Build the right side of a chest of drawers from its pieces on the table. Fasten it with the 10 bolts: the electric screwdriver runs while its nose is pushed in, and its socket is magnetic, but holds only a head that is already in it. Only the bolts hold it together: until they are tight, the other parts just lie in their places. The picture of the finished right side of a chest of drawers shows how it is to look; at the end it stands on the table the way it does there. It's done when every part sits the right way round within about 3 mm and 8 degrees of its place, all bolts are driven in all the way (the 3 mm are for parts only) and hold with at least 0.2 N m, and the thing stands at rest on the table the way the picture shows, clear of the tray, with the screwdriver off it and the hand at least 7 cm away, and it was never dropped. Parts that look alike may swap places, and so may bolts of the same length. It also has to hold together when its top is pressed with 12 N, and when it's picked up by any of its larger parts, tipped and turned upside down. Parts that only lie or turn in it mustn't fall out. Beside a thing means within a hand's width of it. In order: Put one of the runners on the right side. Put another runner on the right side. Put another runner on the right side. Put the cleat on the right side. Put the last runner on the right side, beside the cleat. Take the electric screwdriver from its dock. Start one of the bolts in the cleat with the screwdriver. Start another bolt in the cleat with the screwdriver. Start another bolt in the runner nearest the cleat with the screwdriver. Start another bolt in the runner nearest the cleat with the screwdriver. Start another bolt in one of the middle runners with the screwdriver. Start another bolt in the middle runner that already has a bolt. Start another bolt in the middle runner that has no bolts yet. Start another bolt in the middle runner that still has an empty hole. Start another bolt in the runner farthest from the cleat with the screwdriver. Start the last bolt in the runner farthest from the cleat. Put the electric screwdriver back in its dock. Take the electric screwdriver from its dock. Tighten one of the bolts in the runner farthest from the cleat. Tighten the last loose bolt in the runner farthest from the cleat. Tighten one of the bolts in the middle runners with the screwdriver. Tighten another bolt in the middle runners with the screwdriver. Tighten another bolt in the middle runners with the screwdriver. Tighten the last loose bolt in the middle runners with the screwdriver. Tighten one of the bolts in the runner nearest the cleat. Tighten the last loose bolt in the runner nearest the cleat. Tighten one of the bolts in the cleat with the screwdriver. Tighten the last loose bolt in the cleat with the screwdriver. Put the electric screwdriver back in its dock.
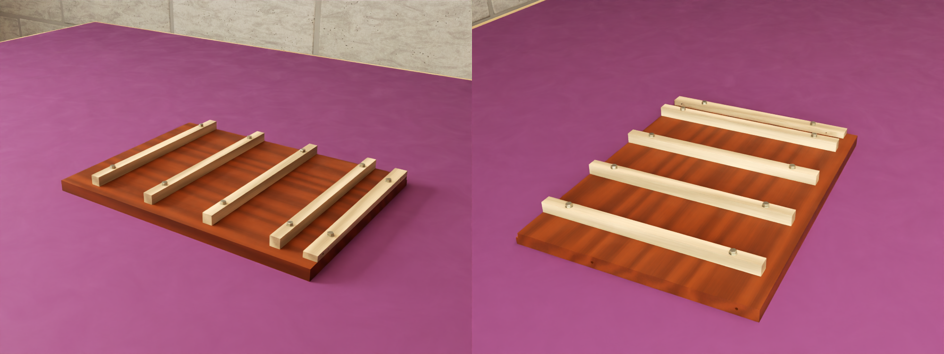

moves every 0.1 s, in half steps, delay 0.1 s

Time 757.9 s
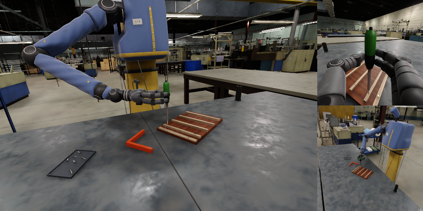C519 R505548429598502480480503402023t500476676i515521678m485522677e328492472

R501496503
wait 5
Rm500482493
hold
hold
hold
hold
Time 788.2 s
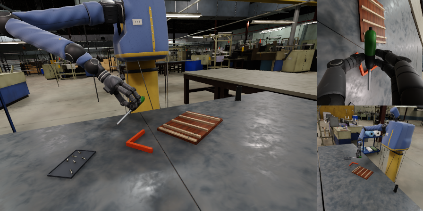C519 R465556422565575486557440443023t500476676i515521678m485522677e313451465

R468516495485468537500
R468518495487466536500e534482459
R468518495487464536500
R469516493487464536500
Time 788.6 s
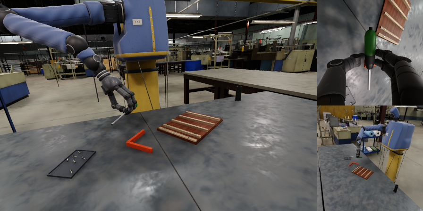C519 R458560421549586490579451463023t500476676i515521677m485522677e318449460

R470518495492464535500
R470518495493462536500
R470522495495462537500
R472524496496462535500e561492450
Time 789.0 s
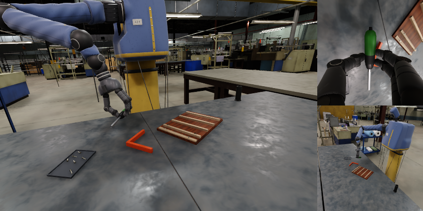C519 R449566419527596494596472494023t500476676i515521678m485522677e329446449

R472526496499462532500
R470532495502464530500
R467538497501468526500
R469544497501478520500
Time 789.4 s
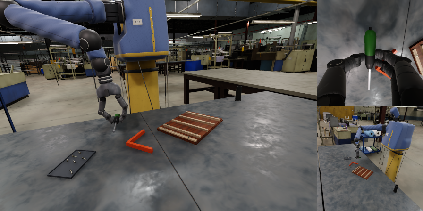C519 R442573418508600498598493520023t500476676i515521678m485522677e339446441

R473548499502488513500m500482493
R485544499e517518495
R495538502499498502500
R501526503
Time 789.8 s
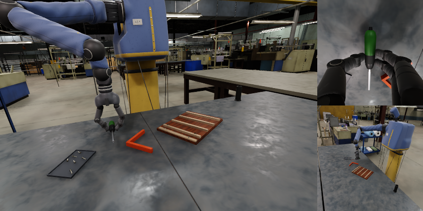C519 R437582417500600499596500528023t500476676i515521678m485522677e343449440

R503516503
R503502499
hold
R501496503
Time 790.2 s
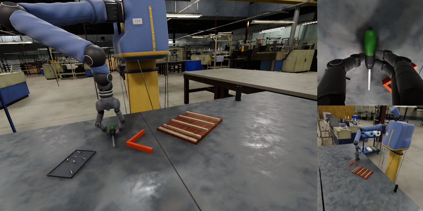C519 R437586417500600499596500529023t500476676i515521678m485522677e343451440

hold
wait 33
R501498503
R501500503
R501502503
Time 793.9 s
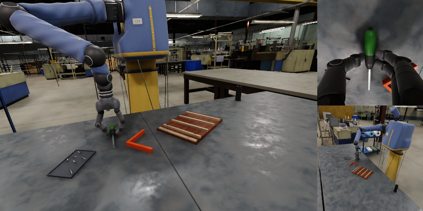C519 R437587417500600499596500529023t500476676i515521678m485522677e343451440

R501504503
R501504503
hold
R501498503
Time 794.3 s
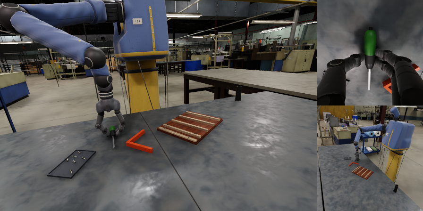C519 R437588417500600499596500529023t500476676i515521678m485522677e344452440

hold
R501498503t500514495i500489496m500490497
R501498503t500501500i500499500m500499500
Rt500499500i500501500m500501500
Rt500498500i500502500m500503500
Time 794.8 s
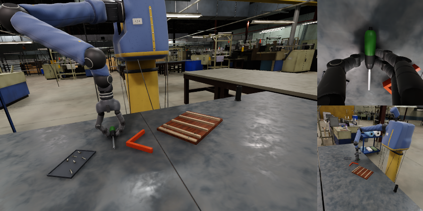C519 R437588417500600499596500529026t500475677i515522678m485523678e344452440

Rt500497500i500504500m500504500
Rt500494500i500508500m500507500
Rt500493500
Rt500496500
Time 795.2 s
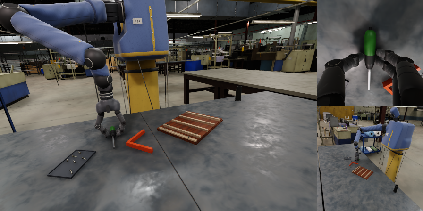C519 R437588417500600499596500529038t500468677i515529678m485529678e344452440

Rm500502500
Ri500501500
Ri500501500
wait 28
R499498502502498501500
R497500501502494501500
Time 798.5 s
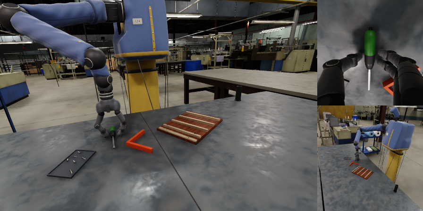C519 R437588417500600499596500529042t500467677i515531678m485531678e344452440

R497500501502494501500t500505500i500495500m500495500
R499500502502496501500
Rt500505500
Rt500505500i500495500m500495500
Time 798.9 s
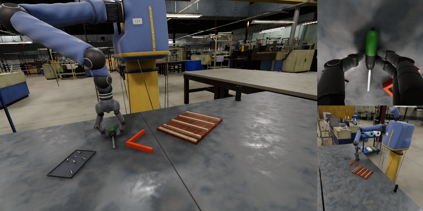C519 R437589417500600500595500532035t500470677i515527678m485527678e344452440

Rt500505500i500495500
Rt500505500i500495500m500495500
Rt500506500i500501500m500501500
Rt500506500
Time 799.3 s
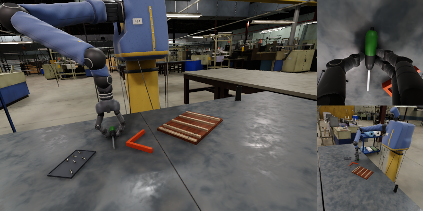C519 R437589417500600500595500532028t500474677i515524678m485524678e344452440

Rt500505498i500495499m500496499
Rt500513495i500486496m500486496
Rt500521491i500478493m500479493
Rt500524489i500478492m500478492
Rt500525489
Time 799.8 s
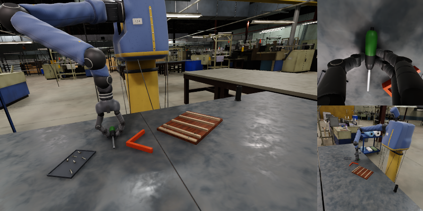C519 R437589417500600500595500532023t500477676i515523678m485523678e344452440

hold
hold
hold
Ri500479492
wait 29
Rt500524490
hold
hold
hold
hold
hold
hold
hold
hold
hold
hold
hold
hold
hold
hold
hold
hold
hold
hold
hold
hold
Rm500479492
hold
hold
hold
hold
hold
hold
hold
R501498503
R501490503i500478492
R499480502
R493458495
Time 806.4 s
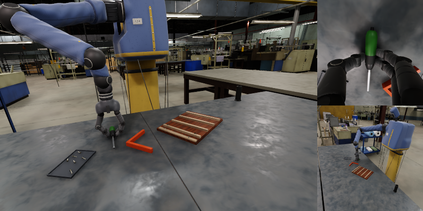C519 R437588417500600501595500532023t500477676i515523678m485523678e344451440

R483440488502498501500e482464502
R465432474505494504500
R445436463510490508500
R431446450513488511500
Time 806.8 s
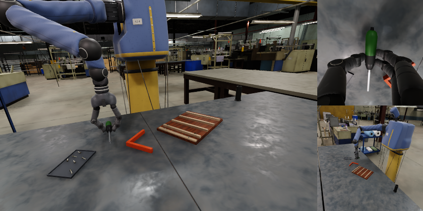C519 R431577413498600503594501535023t500477676i515522678m485523678e340443441

R426456441513486511500
R421464437515486512500e509460488
R417470436515486512500e523438477
R421480437513486511500e534436470
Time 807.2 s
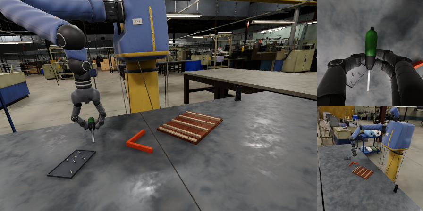C519 R415569401491599512590503544023t500477676i515522678m485523678e341434439

R426494441511486510500
R440512448508490507500e532496482
R457526459505496504500
R477538475
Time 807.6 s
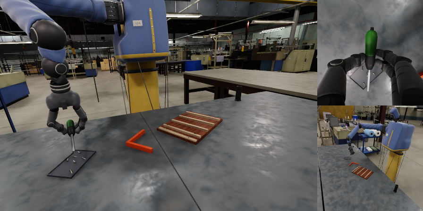C519 R402569390485597519586503551023t500477676i515522678m485523678e344430436

R494540487
R504528495
R505518498
hold
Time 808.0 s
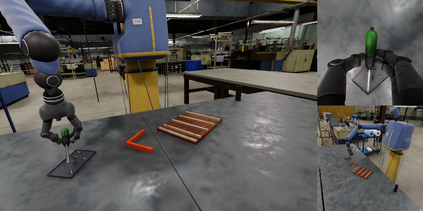C519 R399577386484597520586503552023t500477676i515522678m485523678e349434434

R501500503
hold
hold
hold
